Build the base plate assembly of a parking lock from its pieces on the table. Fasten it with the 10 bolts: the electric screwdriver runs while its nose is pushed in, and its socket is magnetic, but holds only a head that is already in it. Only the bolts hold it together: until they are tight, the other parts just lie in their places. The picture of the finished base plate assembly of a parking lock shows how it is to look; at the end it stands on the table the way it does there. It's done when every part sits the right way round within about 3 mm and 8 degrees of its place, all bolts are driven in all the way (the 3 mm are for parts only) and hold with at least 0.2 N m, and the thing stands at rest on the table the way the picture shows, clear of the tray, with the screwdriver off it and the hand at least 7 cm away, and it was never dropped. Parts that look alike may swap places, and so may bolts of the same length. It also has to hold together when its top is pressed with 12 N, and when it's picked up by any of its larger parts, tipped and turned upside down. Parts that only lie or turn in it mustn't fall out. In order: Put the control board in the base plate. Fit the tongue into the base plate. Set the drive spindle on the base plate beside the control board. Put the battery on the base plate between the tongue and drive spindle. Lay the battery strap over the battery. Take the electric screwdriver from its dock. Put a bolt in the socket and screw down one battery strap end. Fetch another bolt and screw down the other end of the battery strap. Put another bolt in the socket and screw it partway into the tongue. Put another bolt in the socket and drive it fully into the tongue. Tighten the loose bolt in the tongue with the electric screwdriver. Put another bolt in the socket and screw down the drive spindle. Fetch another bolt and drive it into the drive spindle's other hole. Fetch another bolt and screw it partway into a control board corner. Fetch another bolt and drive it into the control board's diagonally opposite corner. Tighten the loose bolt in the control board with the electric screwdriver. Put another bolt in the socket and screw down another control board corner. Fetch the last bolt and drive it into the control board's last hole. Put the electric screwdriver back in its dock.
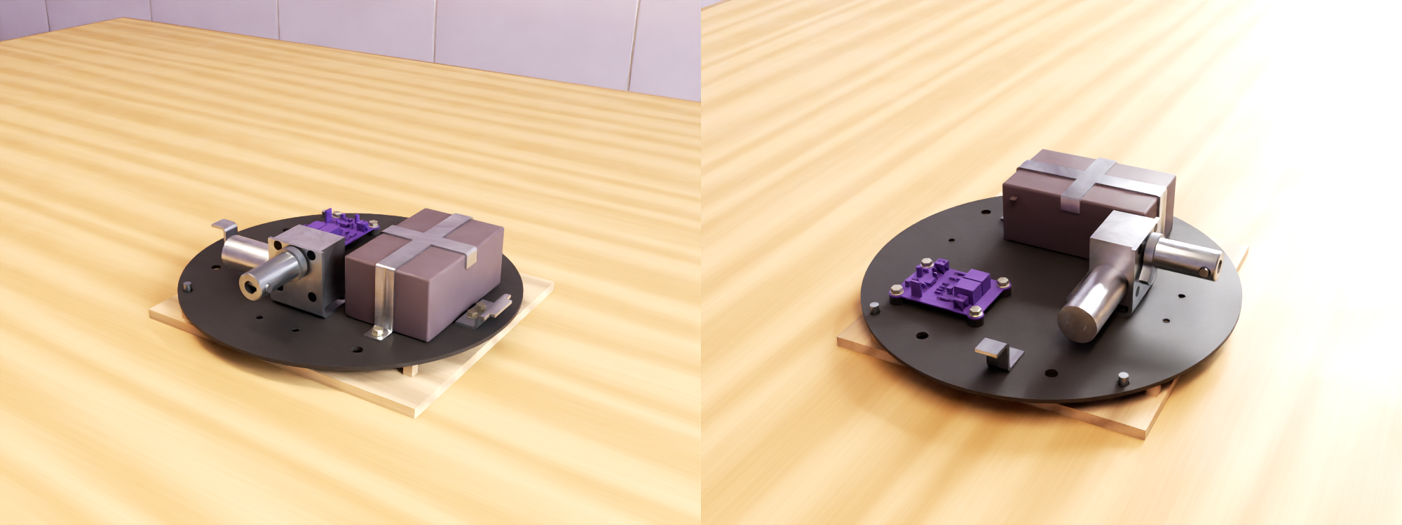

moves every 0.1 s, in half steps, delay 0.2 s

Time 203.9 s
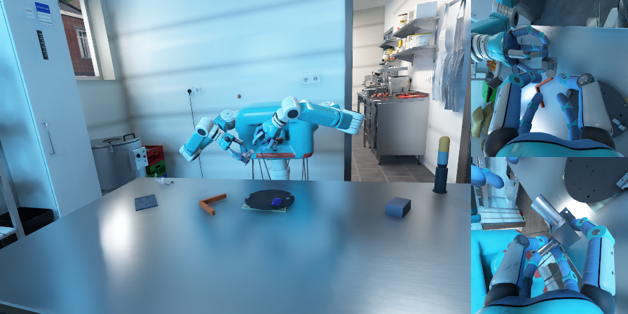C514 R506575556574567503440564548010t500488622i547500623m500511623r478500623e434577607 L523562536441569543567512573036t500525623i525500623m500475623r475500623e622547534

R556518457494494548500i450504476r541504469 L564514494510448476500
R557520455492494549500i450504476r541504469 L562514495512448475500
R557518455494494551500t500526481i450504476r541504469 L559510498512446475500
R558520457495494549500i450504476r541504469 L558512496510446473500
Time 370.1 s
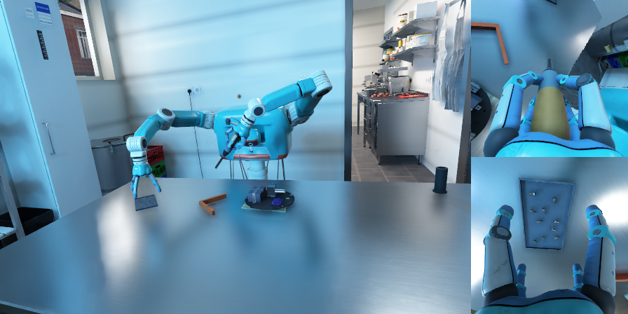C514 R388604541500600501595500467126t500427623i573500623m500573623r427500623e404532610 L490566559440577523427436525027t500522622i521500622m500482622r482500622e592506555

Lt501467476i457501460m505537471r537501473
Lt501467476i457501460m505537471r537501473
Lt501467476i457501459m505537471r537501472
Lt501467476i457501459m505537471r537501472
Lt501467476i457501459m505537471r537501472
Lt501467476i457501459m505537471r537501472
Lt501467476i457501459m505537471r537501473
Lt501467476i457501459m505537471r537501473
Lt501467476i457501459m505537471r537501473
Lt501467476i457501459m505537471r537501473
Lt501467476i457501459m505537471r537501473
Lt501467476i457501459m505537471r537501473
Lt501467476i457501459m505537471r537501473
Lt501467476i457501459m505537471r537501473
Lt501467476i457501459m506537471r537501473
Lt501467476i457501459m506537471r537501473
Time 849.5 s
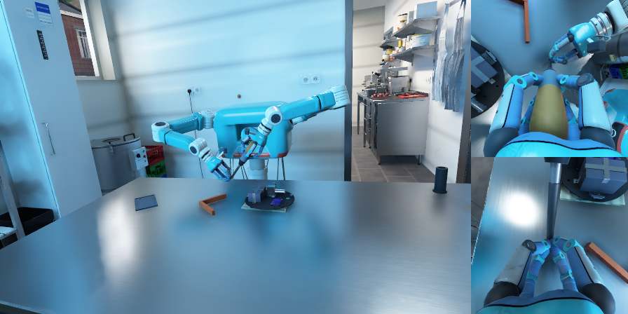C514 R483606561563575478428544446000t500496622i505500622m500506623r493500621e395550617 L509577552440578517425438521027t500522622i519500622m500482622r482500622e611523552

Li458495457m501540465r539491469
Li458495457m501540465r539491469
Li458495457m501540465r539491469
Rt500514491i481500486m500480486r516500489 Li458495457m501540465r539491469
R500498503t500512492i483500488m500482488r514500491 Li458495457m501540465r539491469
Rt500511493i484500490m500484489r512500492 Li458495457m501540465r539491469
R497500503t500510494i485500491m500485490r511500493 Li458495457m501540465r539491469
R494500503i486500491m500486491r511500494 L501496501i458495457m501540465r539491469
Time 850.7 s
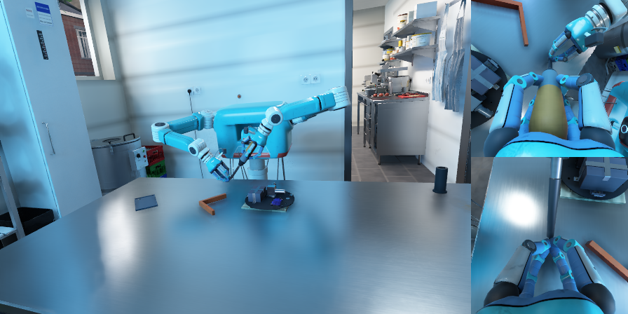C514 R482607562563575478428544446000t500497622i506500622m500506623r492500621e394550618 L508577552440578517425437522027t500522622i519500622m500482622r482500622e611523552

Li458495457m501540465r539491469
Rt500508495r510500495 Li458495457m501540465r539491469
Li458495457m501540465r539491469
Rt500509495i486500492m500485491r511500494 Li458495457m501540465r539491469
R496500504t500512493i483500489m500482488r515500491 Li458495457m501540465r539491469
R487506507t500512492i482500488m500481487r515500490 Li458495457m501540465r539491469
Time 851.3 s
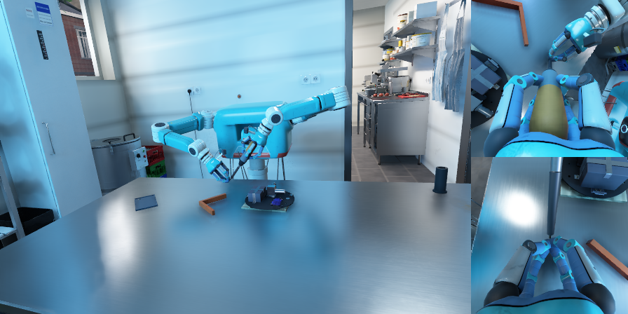C514 R482608562563575478428544446000t500497622i506500622m500506623r492500622e395551618 L508577552440578517425437522027t500522622i519500622m500482622r482500622e611523552

R482508510t500512492i482500488r516500490 Li458495457m501540465r539491469
R477506511 Li458495457m501540465r539491469
R473504512 Li458495457m501540465r539491469
R472502511 Li458495457m501540465r539491469
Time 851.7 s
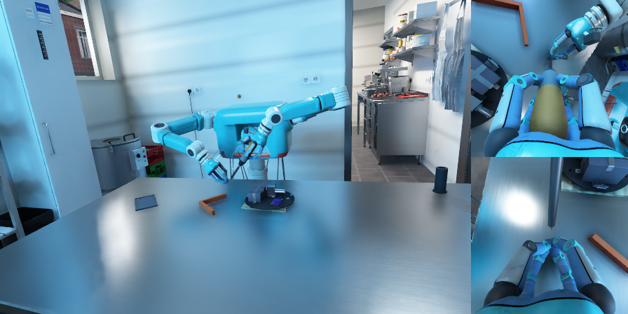C514 R477610564563575478428544446000t500497622i505500622m500506623r492500621e392552621 L508577552440578517425437522027t500522622i519500622m500482622r482500622e611523552

R482498507 Li458495457m501540465r539491469
Li458495457m501540465r539491469
Li458495457m501540465r539491469
Li458495457m501540465r539491469
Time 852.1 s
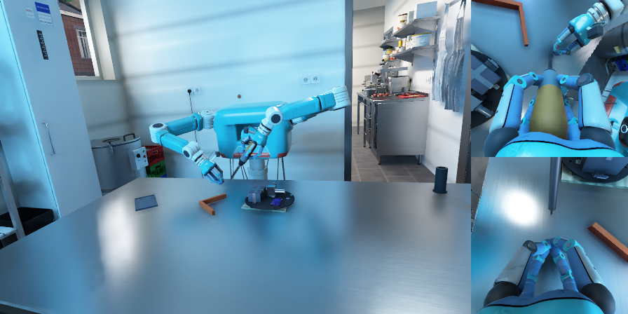C514 R474610565563575478429544446000t500497622i505500622m500506623r492500621e390552624 L508577552440578517425437522027t500522622i519500622m500482622r482500622e611523552

Li458495457m501540465r539491469
Li458495457m501540465r539491469
Li458495457m501540465r539491469
Li458495457m501540465r539491469
Li458495457m501540465r539491469
Li458495457m501540465r539491469
Li458495457m501540465r539491469
Li458495457m501540465r539491469
Li458495457m501540465r539491469
Li458495457m501540465r539491469
Li458495457m501540465r539491469
Li458495457m501540465r539491469
Li458495457m501540465r539491469
Li458495457m501540465r539491469
Li458495457m501540465r539491469
Li458495457m501540465r539491469
Li458495457m501540465r539491469
Li458495457m501540465r539491469
Li458495457m501540465r539491469
Li458495457r539491469
Li458495457r539491469
Li458495457r539491469
Li458495457r539491469
Li458495457r539491469
Li458495457r539491469
L501494501i458495457r539491469
R490492504501498501500t500507495i487500492m500486491r511500494 L509486497i458495457m501540466r539491469
R474486505501496504500t500497499i499500498m500498497r502500499 L514476489499500499500i458495457m501540466r539491469
R453486501498492510500t500490501i508500501m500507500r494500502 L520468469497502491500i458495457m501540465r539491469
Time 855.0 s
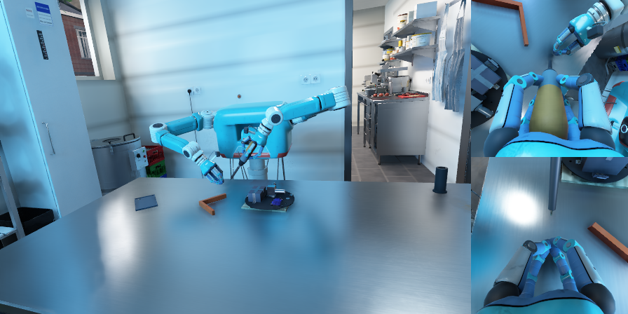C514 R474610565563575478429544445000t500497622i505500622m500506623r492500621e390552625 L509577552440578517425438522027t500522622i519500622m500482622r482500622e612523552

R434490495498488518500t500489501i509500501m500508501r494500502 L525464448496502484500i458495457m501540465r539491469
R417492489497484525500r495500501 L528462431495502480500i458495457m501540466r539491469e486478503
R411492486497480528500m500504501 L530462425495502477500i458495457m501540466r539491469
R407494488498480530500 L532464421493502476500i458495457m501540465r539491469
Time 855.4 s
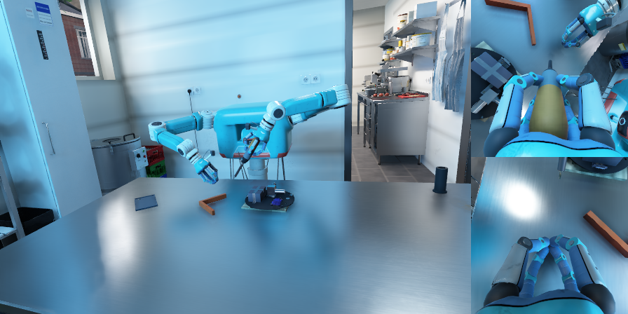C514 R459608564554582483429534439013t500486623i513500623m500513623r487500623e387548628 L514570541449584516419446524027t500522622i519500622m500482622r482500622e611520553

R407496491498480530500 L533470420490502476500i458495457m501540465r539491469
R405496492498480530500e497476506 L535480416492502474500i458495457m501540465r539491469
R408494492497480528500 L533488414492502474500i458495457m501540465r539491469
R408492489497480528500 L533494414492502474500i458495457m501540465r539491469
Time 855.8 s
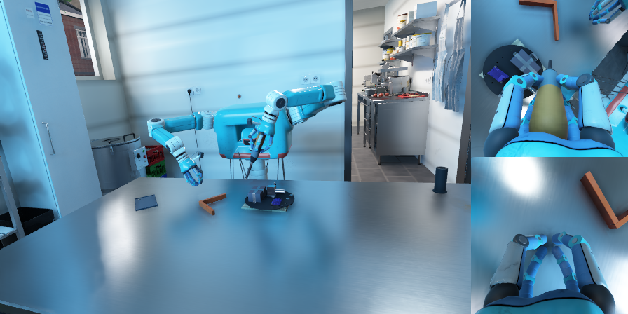C514 R441608561539591488433520429016t500485623i515500623m500515623r486500623e386543630 L521565525463592512412461528027t500522622i519500622m500482622r482500622e604516552

R407492491498482530500 L535494416492502474500i458495457m501540465r539491469
R405488489497482531500 L533494414492502474500i458495457m501540465r539491469
R408488486498480530500 L532496415492502474500i458496457m501540465r539491469
R408494486498480530500 L528510434493502479500i458496457m501540465r539491469
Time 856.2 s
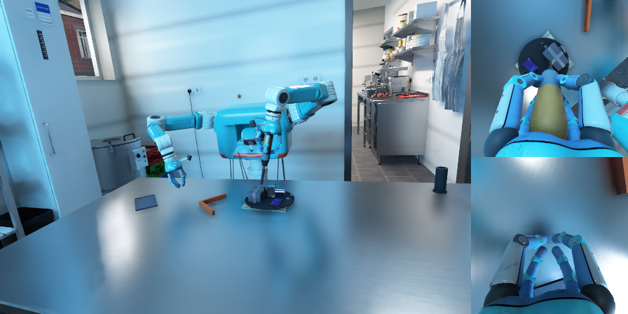C514 R419607559520597491441504419016t500485623i515500623m500515623r485500623e386540631 L529565506482598508407480531027t500522622i519500622m500482622r482500622e591517549

R408498489498480530500 L519526456494502486500i458496457m501540465r539491469
R411496492497480528500 L510536482497500491500i458496457m501540465r539491470
R411496492495480530500e500490500 L501534499i458496457m501541464r539491469
R408496492497482531500 L499528507i458496457m501541464r539491469e509508497
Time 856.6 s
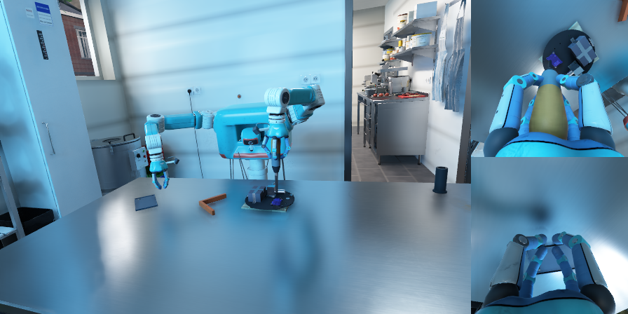C514 R396607555498600490457490410016t500485623i515500623m500515623r485500623e386539630 L535570492496600504406494532027t500522622i519500622m500482622r482500622e581521548

R410494493497482528500 L501522507i458496457m501540465r539491469
R425502495498484524500 L500508506i458496457m501540465r539491469
R445516498498488518500 Li458496457m501540465r539491469
R469520497498492510500 L500494500i458496457m501541465r539491470
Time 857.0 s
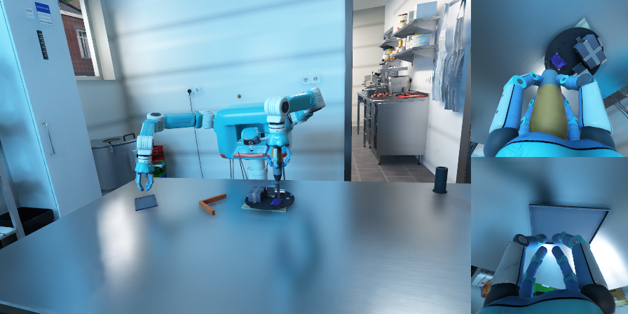C514 R376607554479597487473481406016t500485623i515500623m500515623r485500623e386538630 L535576493496600504405495532027t500522622i519500622m500482622r482500622e583523547

R489520500499498504500 L501494501i458496457m501541465r539491470
R499512501500500503500 Lt500473483i458496457m501540465r539491469
Li458496457m501540465r539491469
Li458496457m501540465r539491469
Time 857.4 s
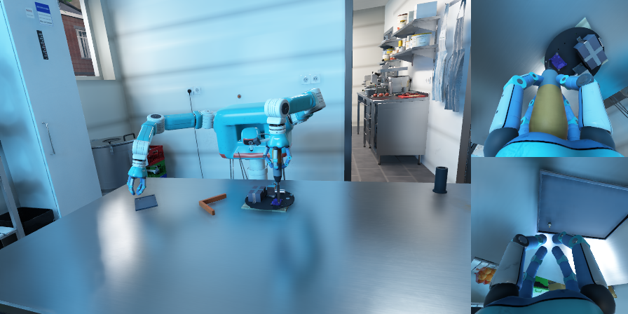C514 R372611553475596486477480405016t500485623i515500623m500515623r485500623e387540630 L535576493496600504406495532027t500522622i519500622m500482622r482500622e583523547

Li458496457m501541465r539491470
Li458496457m501541465r539491470
Li458496457m501540465r539491469
Li458496457m501540465r539491469
Li458496457m501540465r539491470
Li458496457m501541465r539491470
Li458496457m501541465r539491470
Li458496457m501540465r539491470
Li458496457m501540465r539491469
Li458496457m501540465r539491470
Li458496456m501541464r539491469
Li458496456m501541464r539491469
Li458496457m501540465r539491469
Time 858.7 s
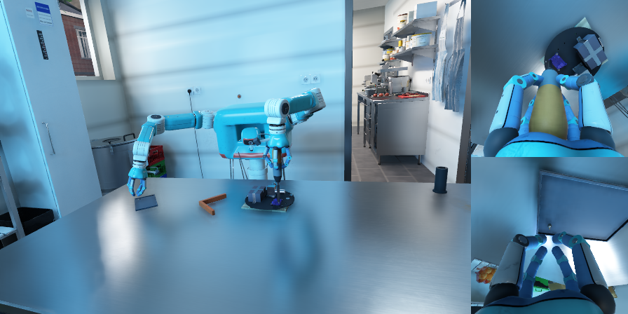C514 R372611553474596486477480405016t500485623i515500623m500515623r485500623e387540629 L535576493496600504405495532027t500522622i519500622m500482622r482500622e583523547

Li458496457m501540465r539491469
Li458496457m501540465r539491469
Li458496457m501541465r539491470
Li458496457m501541465r539491470
Li458496457m501540465r539491469
Li458496457m501540465r539491469
Li458496457m501540465r539491469
Li458496457m501541465r539491470
Li458496457m501541465r539491470
Li458496457m501540465r539491469
Li458496457m501540465r539491469
Li458496457m501540465r539491469
Li458496457m501541465r539491470
Li458496457m501541465r539491470
Li458496457m501540465r539491469
Li458496457m501540465r539491469
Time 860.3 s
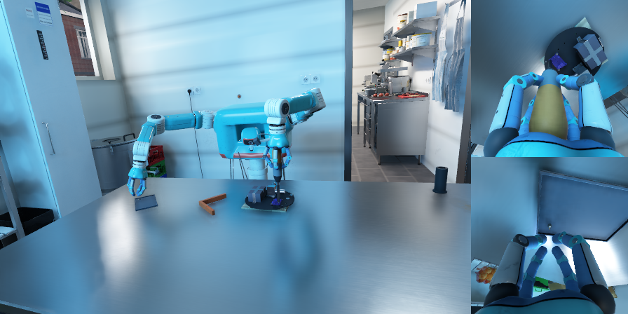C514 R372611553474596486477480405016t500485623i515500623m500515623r485500623e387540629 L535576493496600504405495532027t500522622i519500622m500482622r482500622e583523547

Li458496457m501540465r539491469
Li458496457m501541465r539491470
Li458496456r539491469
Li458496457m501540465r539491469
Li458496457m501540465r539491469
Li458496457m501540465r539491469
Li458496457m501541465r539491470
Li458496456r539491469
Li458496457m501540465r539491469
Li458496457m501540465r539491469
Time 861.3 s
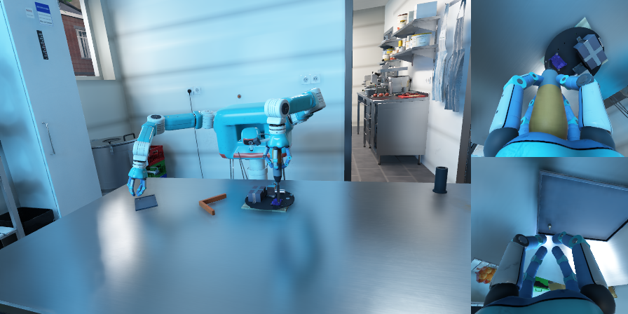C514 R372611553474596486477480405016t500485623i515500623m500515623r485500623e387540629 L535576493496600504405495532027t500522622i519500622m500482622r482500622e583523547

Li458496457m501540465r539491469
Li458496456r539491469
Li458496456r539491469
Li458496457m501541465r539491470
Li458496457m501541465r539491470
R500498503 Li458496457m501540465r539491469
R503504503 L501496501i458496457m501540465r539491469
R503510503 L500498500i458496457m501540465r539491469
R503514503 L500500500i458496456r539491469
R500514503 L501500501i458496456r539491469
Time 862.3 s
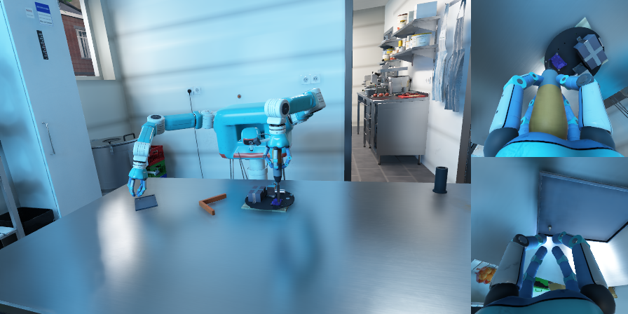C514 R372613553474596486477480405016t500485623i515500623m500515623r485500623e387541629 L535577493496600504405495532027t500522622i519500622m500482622r482500622e582523547

R501512501 L501498501i458496456r539491469
R501510501 L500498503i458496457m501541465r539491469
R501508501 L500498503i458496457m501541465r539491469
R501506501 L501498504i458496457m501540465r539491469
